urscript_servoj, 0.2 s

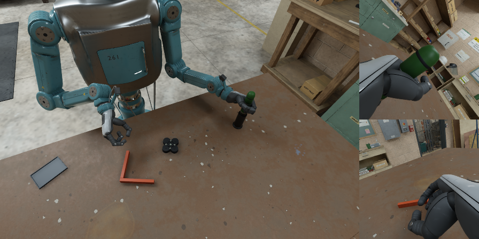R joints 12 24 -42 133 -26 -74 116, 466 -98 109, 59 57 -58, 69 -72 0, 5, tips 18 33 106, 18 62 108, 6 43 74. L joints 10 3 19 107 11 -21 87, 587 380 155, 93 -37 0, -37 -93 9, 0, tips 35 -57 109, 20 -35 79, 5 -37 71. Torso joints 255. Base. Camera 893 -102 744, -54 28 -79, 43 90 3
servoj([0.2071, 0.4209, -0.7415, 2.3228, -0.4622, -1.2939, 2.0169]) # right
rq_move(242) # right
set_thumb([0.018, 0.033, 0.106]) # right
set_index([0.018, 0.062, 0.108]) # right
set_middle([0.006, 0.043, 0.074]) # right
servoj([0.1670, 0.0557, 0.3326, 1.8660, 0.1919, -0.3638, 1.5171]) # left
rq_move(255) # left
set_thumb([0.035, -0.057, 0.109]) # left
set_index([0.020, -0.035, 0.079]) # left
set_middle([0.005, -0.037, 0.071]) # left
set_torso([0.255])
set_base([0.000, 0.000, 0.0000])

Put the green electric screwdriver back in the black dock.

set_thumb([0.017, 0.033, 0.106]) # right
set_index([0.018, 0.061, 0.108]) # right
set_middle([0.006, 0.043, 0.073]) # right
servoj([0.1691, 0.0492, 0.3345, 1.8624, 0.1903, -0.3577, 1.5179]) # left
rq_move(76) # left
set_thumb([0.020, 0.005, 0.125]) # left
set_index([0.022, -0.097, 0.126]) # left
set_middle([0.004, -0.092, 0.125]) # left
set_base([0.000, 0.000, -0.0002])
